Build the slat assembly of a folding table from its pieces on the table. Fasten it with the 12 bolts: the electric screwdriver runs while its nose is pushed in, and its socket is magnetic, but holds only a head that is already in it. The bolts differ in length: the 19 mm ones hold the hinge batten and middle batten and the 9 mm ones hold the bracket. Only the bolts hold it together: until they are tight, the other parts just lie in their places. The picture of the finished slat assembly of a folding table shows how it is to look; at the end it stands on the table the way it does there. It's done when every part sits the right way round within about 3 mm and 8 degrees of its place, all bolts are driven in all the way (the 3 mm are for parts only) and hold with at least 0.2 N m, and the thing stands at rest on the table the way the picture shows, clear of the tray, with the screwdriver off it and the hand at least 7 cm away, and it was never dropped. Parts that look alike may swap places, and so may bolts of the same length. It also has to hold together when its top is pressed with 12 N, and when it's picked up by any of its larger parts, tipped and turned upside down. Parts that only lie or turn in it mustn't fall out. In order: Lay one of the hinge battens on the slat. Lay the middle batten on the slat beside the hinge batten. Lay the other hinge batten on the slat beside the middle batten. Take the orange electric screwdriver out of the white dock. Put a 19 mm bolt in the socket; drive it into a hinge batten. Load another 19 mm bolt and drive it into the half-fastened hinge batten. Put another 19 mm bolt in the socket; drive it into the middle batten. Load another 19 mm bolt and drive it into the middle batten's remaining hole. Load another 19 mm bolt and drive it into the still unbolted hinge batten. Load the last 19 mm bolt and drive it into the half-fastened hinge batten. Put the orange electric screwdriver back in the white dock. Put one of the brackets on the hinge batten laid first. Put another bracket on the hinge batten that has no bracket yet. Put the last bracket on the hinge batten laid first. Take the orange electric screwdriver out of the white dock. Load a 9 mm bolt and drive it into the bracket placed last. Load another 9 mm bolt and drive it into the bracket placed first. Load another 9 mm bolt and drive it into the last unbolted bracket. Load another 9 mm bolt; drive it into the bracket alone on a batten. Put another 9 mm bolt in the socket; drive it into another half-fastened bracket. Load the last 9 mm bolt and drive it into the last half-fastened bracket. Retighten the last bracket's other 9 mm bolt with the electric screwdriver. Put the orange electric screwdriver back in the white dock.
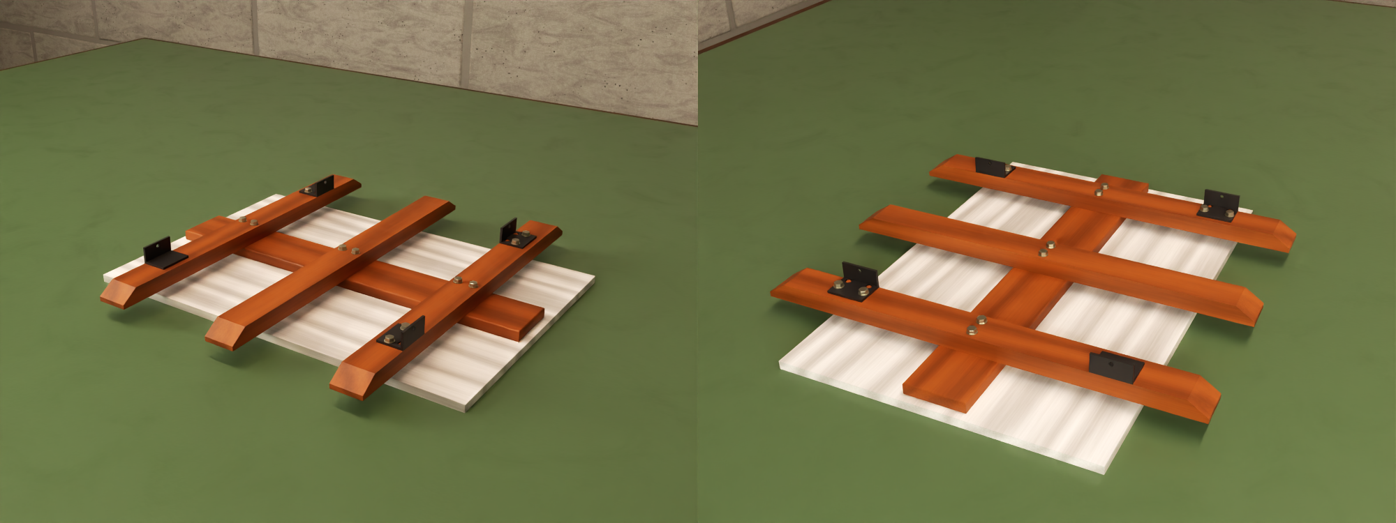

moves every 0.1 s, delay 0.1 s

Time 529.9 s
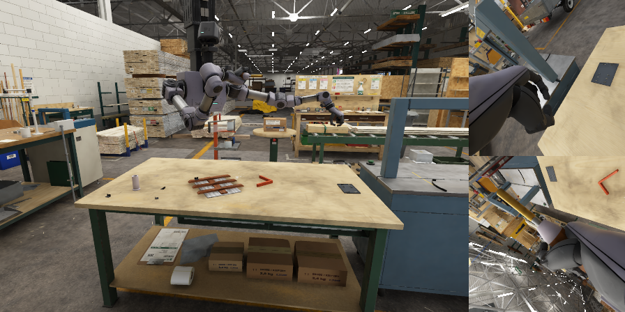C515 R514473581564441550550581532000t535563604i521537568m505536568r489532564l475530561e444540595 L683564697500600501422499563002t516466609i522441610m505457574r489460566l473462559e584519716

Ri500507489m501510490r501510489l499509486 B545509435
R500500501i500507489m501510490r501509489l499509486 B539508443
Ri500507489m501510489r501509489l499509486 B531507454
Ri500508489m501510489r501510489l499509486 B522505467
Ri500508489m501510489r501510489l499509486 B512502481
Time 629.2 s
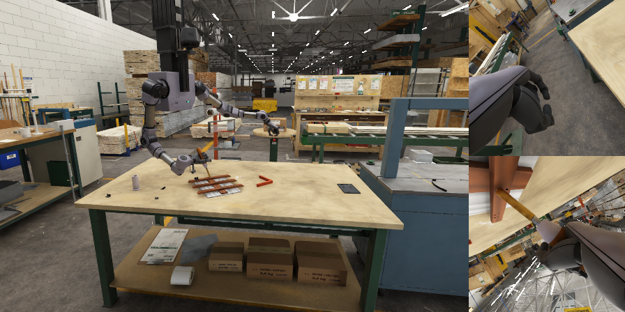C515 R460611677594473522490539592000t535563603i521537568m505536568r489532564l475530561e354582681 L589604825499600500400499495001t516465608i522441610m505457574r489460566l473462559e485545809

R497497503i499507489m502510490r501510489l500509486
R497494501i499507489m502510490r501510489l500509486
R495492501501500500500i499507490m502510490r501510489l500509485
R496494500i499508490m502510490r501510489l500509485
R498497500i499508490m502510489r501510489l500509486
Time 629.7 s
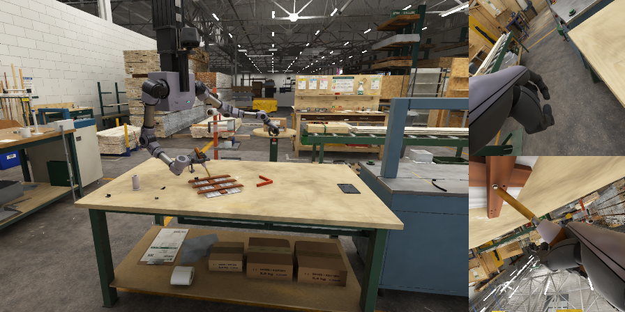C515 R457609678592468523492542591000t535563603i521537568m505536568r489532564l475530561e352581682 L589604825499600500400499495001t516465608i522441610m505457574r489460566l473462559e485545809

R500499500i499508490m502510489r501510489l500509486
Ri499508490m502510490r501510489l500509486
Ri499508490m502510490r501510489l500509486
Ri499507490m502510490r501510489l500509486
Ri499507490m502510490r501510489l500509485
Ri499507489m502510490r501510489l500509485
Ri499508489m502510489r501510489l500509486
Ri499508490m502510489r501510489l500509486
Ri499508490m502510490r501510489l500509486
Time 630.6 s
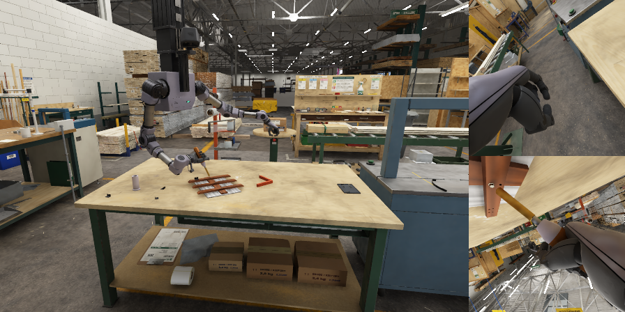C515 R456608678592468523492541591000t535563603i521537568m505536568r489532564l475530561e352581682 L589604825499600500400499495001t516465608i522441610m505457574r489460566l473462559e485545809

Ri499508490m502510490r501510489l500509486
Ri499508490m502510490r501510489l500509486
Ri499507490m502510490r501510489l500509486
Ri499507490m502510490r501510489l500509486
Ri499507490m502510489r501510489l500509486
Ri499508489m502510489r501510489l500509486
Ri499508489m502510490r501510489l500509486
Ri499508490m502510490r501510489l500509486
Ri499508490m502510490r501510489l500509486
Ri499507490m502510490r501510489l500509485
Ri499507490m502510490r501510489l500509485
Ri499507489m502510490r501510489l500509486
Ri499508489m502510489r501510489l500509486
Ri499508490m502510489r501510489l500509486
Ri499508490m502510490r501510489l500509486
Ri499508490m502510490r501510489l500509486
Ri499508490m502510490r501510489l500509486
Ri499507490m502510490r501510489l500509486
Ri499507490m502510490r501510489l500509486
Ri499507489m502510489r501510489l500509486
Ri499508489m502510489r501510489l500509485
Ri499508490m502510489r501510490l500509485
Ri499508490m502510490r501510490l500509486
Ri499508490m502510490r501510489l500509486
Ri499507490m502510490r501510489l500509486
Ri499507490m502510490r501510489l500509486
Ri499507489m502510490r501510489l500509485
Ri499508489m502510489r501510489l500509485
Ri499508490m502510489r501510489l500509486
Ri499508490m502510489r501510489l500509486
Ri499508490m502510490r501510489l500509486
R501489500i499507490m502510490r501510489l500509486 L500503499
R503475500499499500500i499507489m502510490r501510489l500509485 L501506498
R512463496498497498500i499507489m502510489r501510489l500509485 L501506498
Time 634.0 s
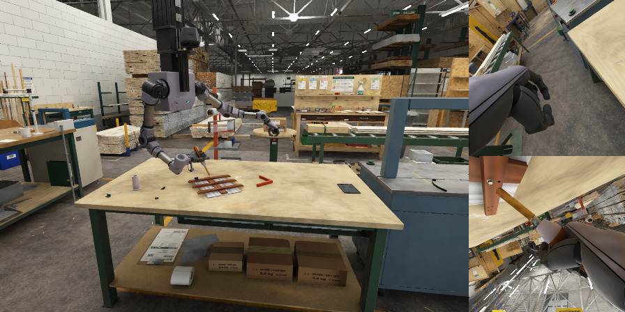C515 R457604678592468523492542591000t535563603i521537568m505536568r489532564l475530561e351580683 L589605825499600500400499495001t516465608i522441610m505457574r489460566l473462559e485545809

R524459491497495495500i499508490m502510489r501510489l500509486
R534459487497494493500i499508490m502510490r501510489l500509486
R537462485497493492500i499508490m502510490r501510489l500509486
R539463485496492492500i499507490m502510490r501510489l500509486
R539463486496492492500i499507490m502510489r501510489l500509486
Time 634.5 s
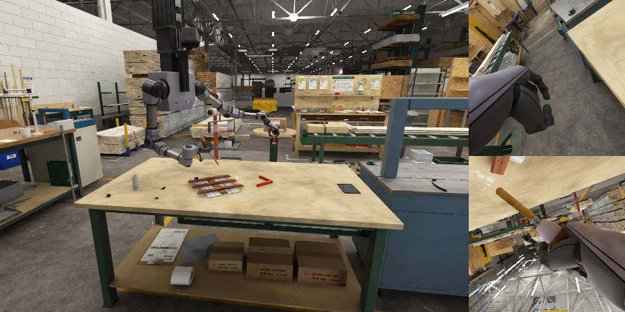C515 R470586673585460533488547588000t535563603i521537568m505536568r489532564l475530561e362583677 L589605824500600500400500494001t516465608i522441610m505457574r489460566l473462559e486546808

R540460487496492491500i499507489m502510489r501510489l500509485
R539460487496492492500i499508489m502510489r501510489l500509485
R537460486496492492500i499508490m502510490r501510489l500509486
R537460484496492492500i499508490m502510490r501510489l500509486 L500500500
R534465486496493493500i499508490m502510490r501509489l500509486
